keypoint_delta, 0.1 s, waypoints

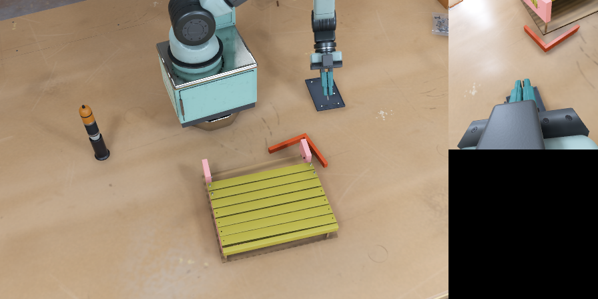R 274 1141 1122, 4 70 -71, -100 6 0, 6. Camera 1219, -4 78 62, 100 5 0

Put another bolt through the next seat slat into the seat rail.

R498460392491525529501529537
